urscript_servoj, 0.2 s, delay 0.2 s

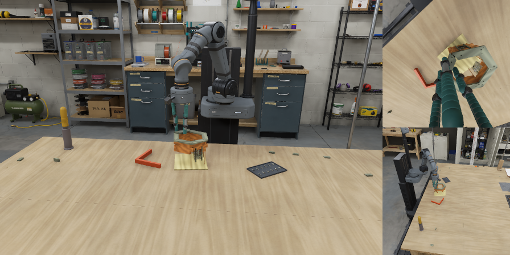R joints -9 52 13 121 -17 56 116, 417 -171 139, -3 0 -100, -14 99 0, 35. Torso joints 681. Base. Camera 1677 -6 595, -94 -9 -33, -10 100 0
servoj([-0.1640, 0.9089, 0.2204, 2.1175, -0.2916, 0.9703, 2.0229])
rq_move(185)
set_torso([0.681])
set_base([0.000, 0.000, 0.0000])

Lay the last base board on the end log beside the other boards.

servoj([-0.1704, 0.9064, 0.2273, 2.1154, -0.2900, 0.9645, 2.0345])
rq_move(196)
